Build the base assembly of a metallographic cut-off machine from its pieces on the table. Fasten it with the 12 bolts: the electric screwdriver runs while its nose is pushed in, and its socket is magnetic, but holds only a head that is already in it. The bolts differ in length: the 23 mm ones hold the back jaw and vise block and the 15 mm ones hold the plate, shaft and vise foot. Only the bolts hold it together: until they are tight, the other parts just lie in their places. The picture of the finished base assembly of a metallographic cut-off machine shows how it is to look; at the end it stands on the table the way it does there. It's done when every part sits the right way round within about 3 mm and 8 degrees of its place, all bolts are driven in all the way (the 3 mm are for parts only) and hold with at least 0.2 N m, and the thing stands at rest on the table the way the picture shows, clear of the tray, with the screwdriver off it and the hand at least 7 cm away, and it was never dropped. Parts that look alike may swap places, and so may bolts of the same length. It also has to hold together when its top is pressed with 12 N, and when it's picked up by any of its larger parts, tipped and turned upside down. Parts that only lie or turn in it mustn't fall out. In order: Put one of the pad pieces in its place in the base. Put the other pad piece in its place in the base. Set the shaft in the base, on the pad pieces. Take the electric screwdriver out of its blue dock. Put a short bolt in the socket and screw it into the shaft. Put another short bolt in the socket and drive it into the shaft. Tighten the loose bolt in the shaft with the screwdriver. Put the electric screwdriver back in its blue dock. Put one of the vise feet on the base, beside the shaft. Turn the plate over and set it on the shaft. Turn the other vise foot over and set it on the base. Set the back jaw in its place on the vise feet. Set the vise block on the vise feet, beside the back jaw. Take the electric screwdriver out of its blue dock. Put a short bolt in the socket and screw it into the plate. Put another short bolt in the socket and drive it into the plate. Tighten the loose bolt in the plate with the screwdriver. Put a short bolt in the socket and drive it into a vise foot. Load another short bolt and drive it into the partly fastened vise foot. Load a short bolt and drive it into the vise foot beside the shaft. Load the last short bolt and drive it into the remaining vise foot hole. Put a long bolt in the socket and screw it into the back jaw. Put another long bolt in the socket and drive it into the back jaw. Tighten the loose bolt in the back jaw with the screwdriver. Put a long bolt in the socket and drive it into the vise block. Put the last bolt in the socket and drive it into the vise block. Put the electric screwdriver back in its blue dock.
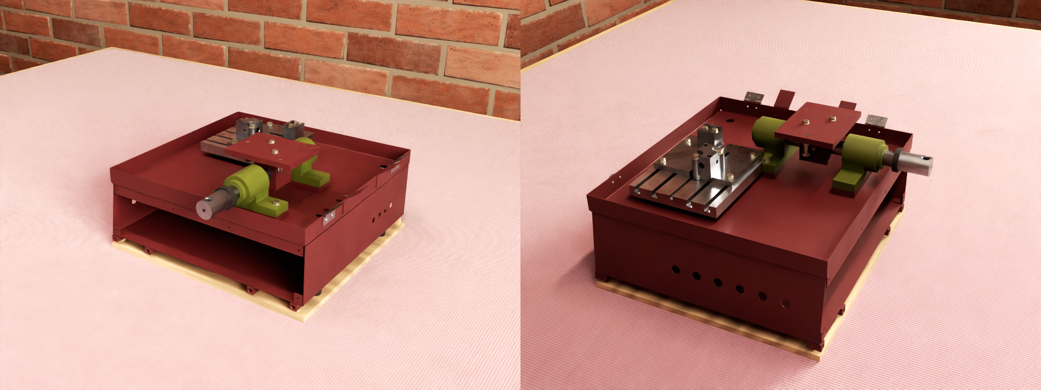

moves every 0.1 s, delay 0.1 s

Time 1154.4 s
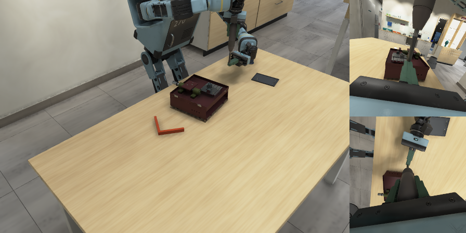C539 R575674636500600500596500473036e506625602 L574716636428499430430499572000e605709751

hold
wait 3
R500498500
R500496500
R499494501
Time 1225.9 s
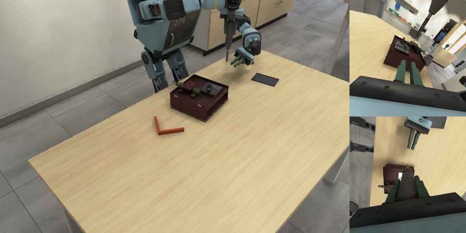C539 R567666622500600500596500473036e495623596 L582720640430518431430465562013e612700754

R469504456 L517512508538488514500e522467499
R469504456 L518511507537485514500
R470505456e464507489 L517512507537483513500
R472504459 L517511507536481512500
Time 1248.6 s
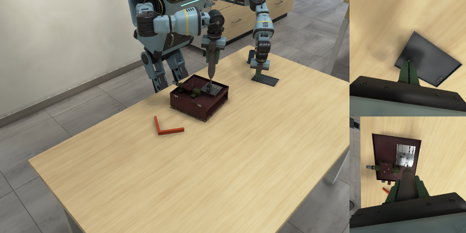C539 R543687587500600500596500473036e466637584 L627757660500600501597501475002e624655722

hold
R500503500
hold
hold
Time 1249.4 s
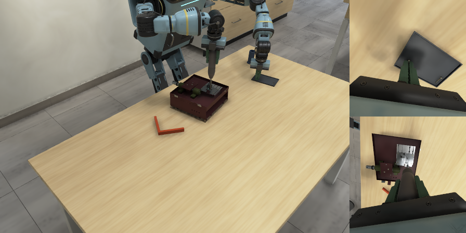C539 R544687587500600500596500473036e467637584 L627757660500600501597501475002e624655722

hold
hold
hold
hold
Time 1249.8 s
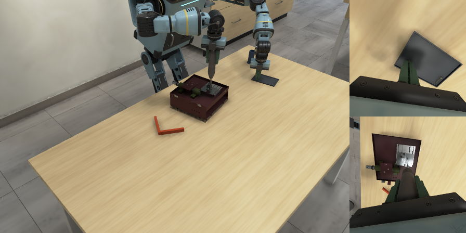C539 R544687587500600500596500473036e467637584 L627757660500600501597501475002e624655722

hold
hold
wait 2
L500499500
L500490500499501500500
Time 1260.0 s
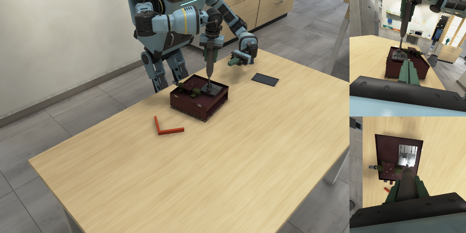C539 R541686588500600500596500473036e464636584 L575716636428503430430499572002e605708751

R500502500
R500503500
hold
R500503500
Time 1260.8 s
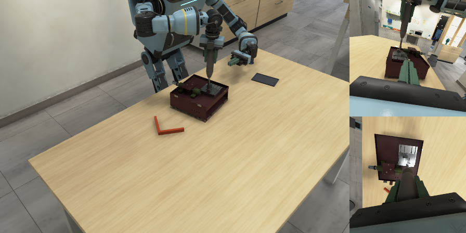C539 R541687588500600500596500473036e465637584 L575716636428503430430499572002e605708751

R499500500
hold
R499500499
hold
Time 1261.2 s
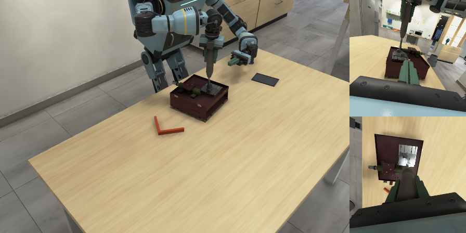C539 R541686588500600500596499473036e464637584 L575716636428503430430499572002e605708751

hold
R500500500
hold
hold
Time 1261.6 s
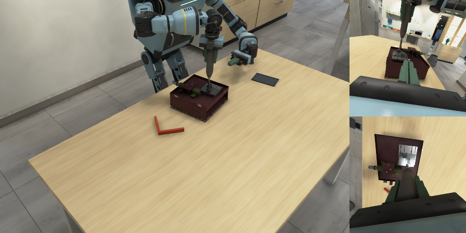C539 R541686588500600500596500473036e464637584 L575716636428503430430499572002e605708751

R500500500500500500500
hold
hold
hold
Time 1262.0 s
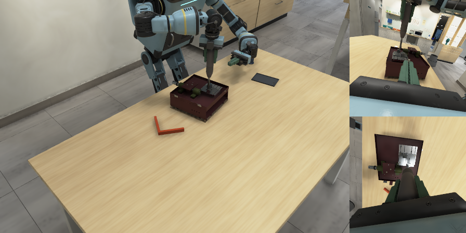C539 R541686588501600500596499473036e464637584 L575716636428503430430499572002e605708751

hold
hold
hold
hold
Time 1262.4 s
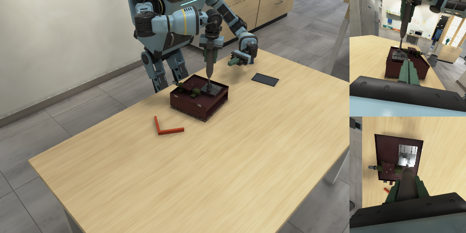C539 R541686588500600500596499473036e464637584 L575716636428503430430499572002e605708751

hold
hold
R500501500
R500504500
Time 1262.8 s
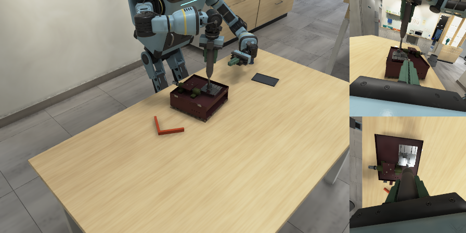C539 R541686588500600500596500473036e464637584 L575716636428503430430499572002e605708751

R501505500
hold
hold
hold
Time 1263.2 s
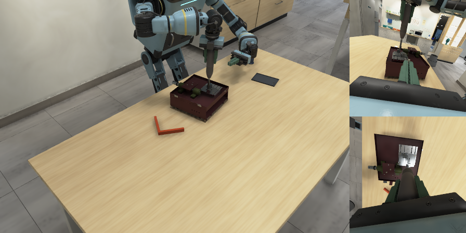C539 R541687588500600500596500473036e464637584 L575716636428503430430499572002e605708751

hold
R501502499
hold
hold
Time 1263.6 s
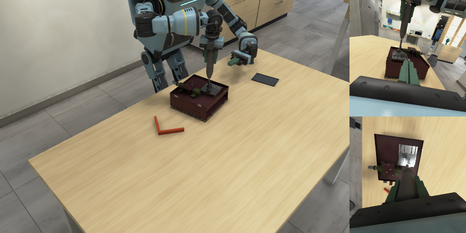C539 R541687588500600500596500473036e465637584 L575716636428503430430499572002e605708751

hold
hold
R500501500
hold
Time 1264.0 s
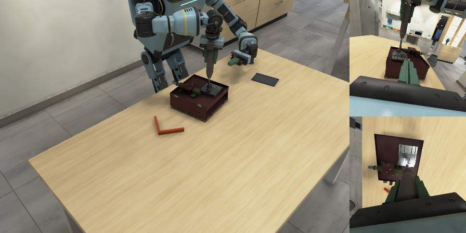C539 R541687588500600500596500473036e465637584 L575716636428503430430499572002e605708751

R500502499
hold
hold
R501502500
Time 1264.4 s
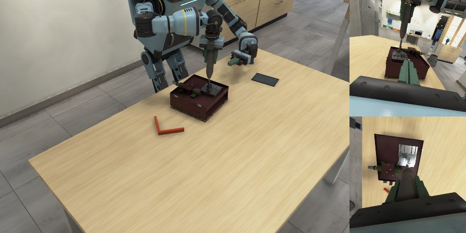C539 R541687588500600500596500473036e464638584 L575716636428503430430499572002e605708751

hold
hold
R500502500
hold
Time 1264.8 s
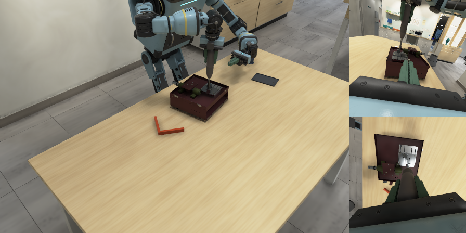C539 R541687588500600500596500473036e465638584 L575716636428503430430499572002e605708751

hold
R500502500
R500503500
hold
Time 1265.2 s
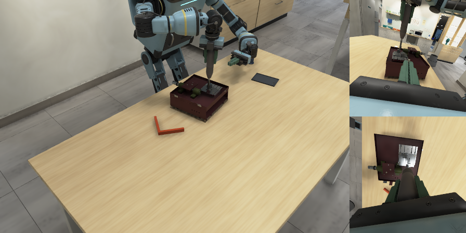C539 R541687588500600500596500473036e464638584 L575716636428503430430499572002e605708751

hold
R500503500
hold
hold
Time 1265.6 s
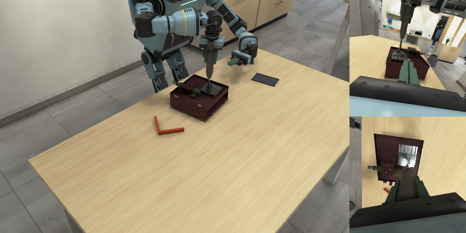C539 R541688588500600500596500473036e464638584 L575716636428503430430499572002e605708751

R500502500
hold
hold
hold
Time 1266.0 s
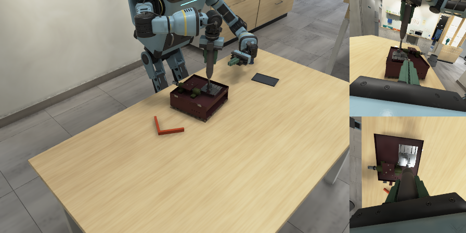C539 R541688588500600500596500473036e464638584 L575716636428503430430499572002e605708751

hold
hold
R500503500
hold
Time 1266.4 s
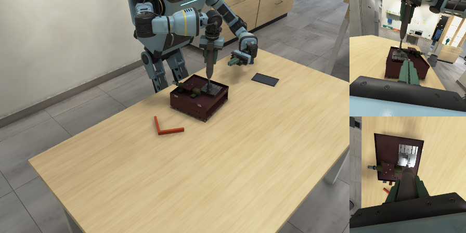C539 R541688588500600500596500474036e464638584 L575716636428503430430499572002e605708751

hold
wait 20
R501501500
R502493501
R505483505e505489502
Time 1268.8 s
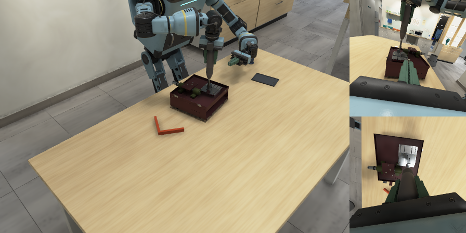C539 R541688588500600500596500473036e464638584 L575716636428503430430499572002e605708751

R513478518
R521478531
R526481539
R528482540
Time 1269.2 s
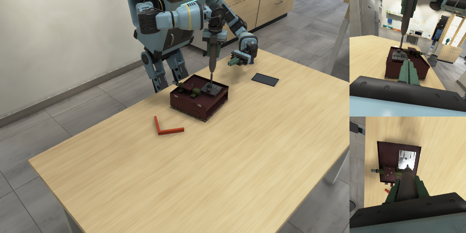C539 R546681595500600500596500473036e470633585 L575716636428503430430499572002e605708751

R528483540e535486512
R529484541
R529485541
R529487541
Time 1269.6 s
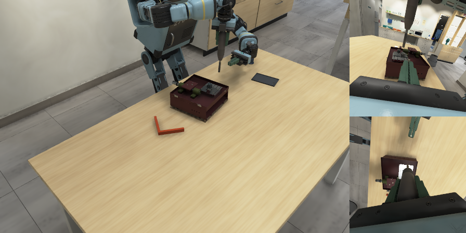C539 R559673613500600500596500473036e485628590 L575716636428503430430499572002e605708751

R527486537e533487520 L500500500
R523489533
R518492526
R513494519
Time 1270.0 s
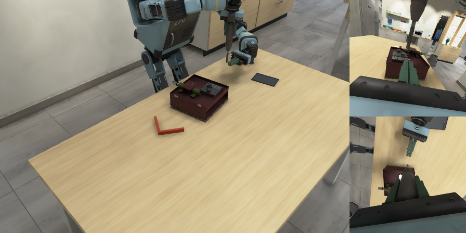C539 R570668629500600500596500473036e500624599 L575716636428503430430499572002e605708751

R508495512
R504497507
R502498505
R502498504
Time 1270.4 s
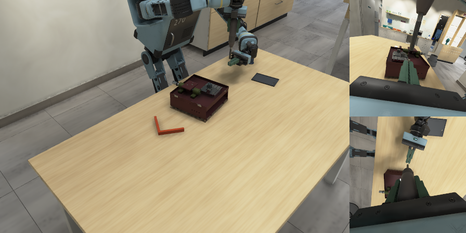C539 R574667635500600500596500473036e505623603 L575716636428503430430499572002e605708751

R502498502
hold
hold
hold
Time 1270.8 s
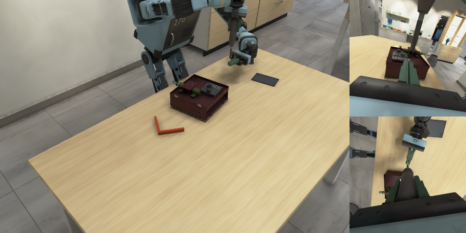C539 R575667636500600500596500473036e506623603 L575716636428503430430499572002e605708751

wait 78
R500500501
R500503500
R500505500
R500506499
R500506499
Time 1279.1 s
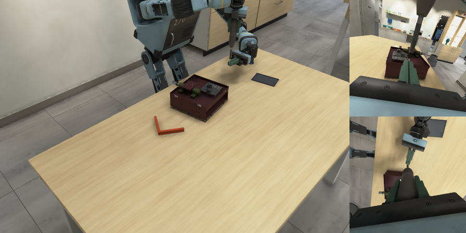C539 R575668636500600500596500473036e506623603 L575716636428503430430499572002e605708751

R500506500
R500504500
R499503500 L500499500
R499503500
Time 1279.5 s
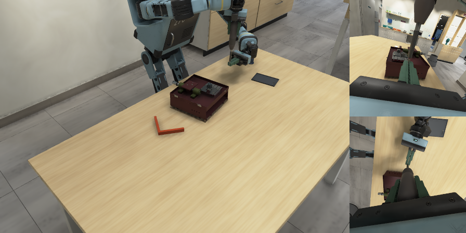C539 R575671636500600500596500473036e506625602 L575716636428503430430499572002e605708751

R499504500
R500504500
R500506501
R500506501
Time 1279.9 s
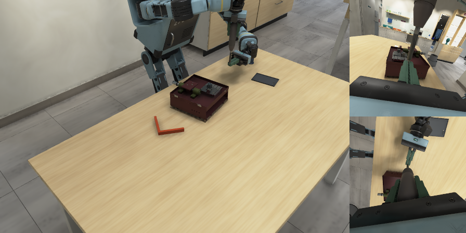C539 R575673636501600500596500473036e506626602 L575716636428504430430499572002e605708751

hold
hold
hold
hold
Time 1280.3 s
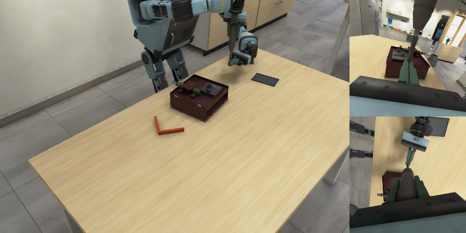C539 R575674636500600500596500473036e506627602 L575716636428504430430499572001e605707751

R500499500
R500498500
R500498500
hold
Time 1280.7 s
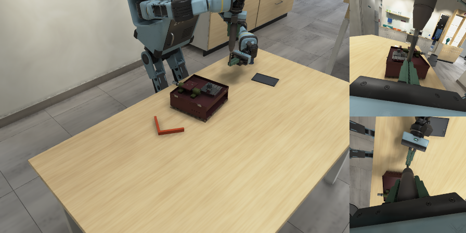C539 R575674636500600500596500473036e506626602 L575716636428504430430499572002e605707751

R500499500
hold
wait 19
L499500500500500500514
L499500500500500500511
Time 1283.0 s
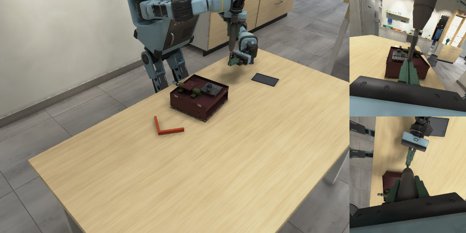C539 R575674636500600500596500473036e506626602 L575716636428503430430499572002e605708751

hold
hold
hold
hold
R499498500
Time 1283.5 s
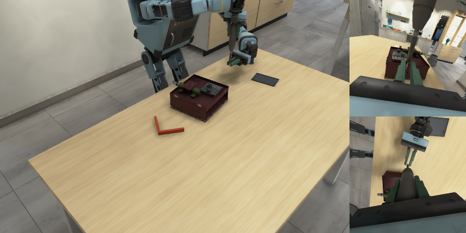C539 R575674636500600500596500473036e506626602 L575716636428503430430499572013e605708751

R499495500
R500491500e500492502
R500485500 L500500501
R500481500
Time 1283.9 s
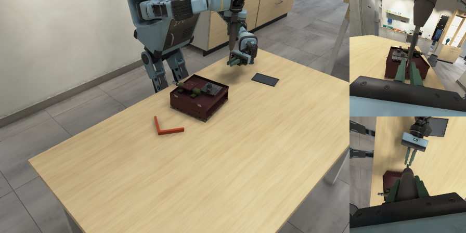C539 R575672636500600500596500473036e506625602 L575716636428503430430499572013e605708751

R500478501 L501498500
R500484501
R500489500
R500493500
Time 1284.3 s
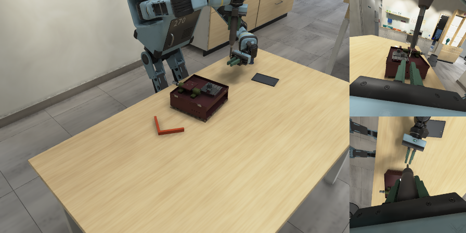C539 R575664636500600500596500473036e506621603 L575716636428503430430499572013e605708751

hold
hold
hold
hold
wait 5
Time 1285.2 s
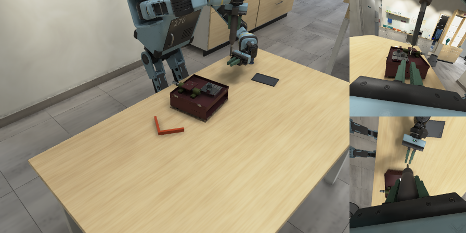C539 R575663636500600500596500473036e506621604 L575716636428503430430499572013e605708751

hold
hold
hold
hold
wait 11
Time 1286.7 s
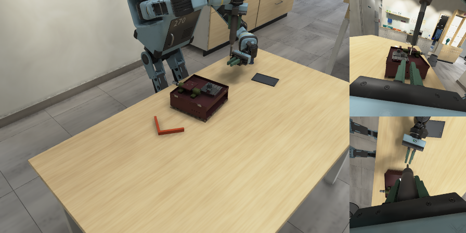C539 R575663636500600500596500473036e506621604 L575716636428503430430499572013e605708751

hold
hold
hold
hold
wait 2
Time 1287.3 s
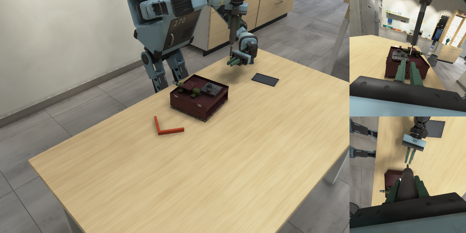C539 R575663636500600500596500473036e506621604 L575716636428503430430499572013e605708751

hold
hold
hold
hold
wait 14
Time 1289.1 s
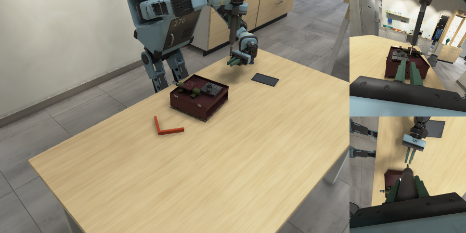C539 R575663636500600500596500473036e506621604 L575716636428503430430499572013e605708751

hold
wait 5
R498499499 L502500501501500500500
R493501491 L509502506505500502500
R485504482 L516504509512499504500
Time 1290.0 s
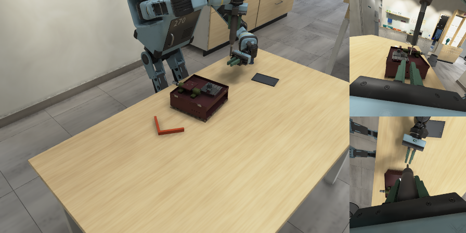C539 R575664636500600500596500473036e506621603 L575716636428504430430499572013e606708751

R476506472 L521507506524497508500
R470507466e466505479 L523509502534495512500
R469507462 L524511501539492514500
R470506462 L525512502539490514500
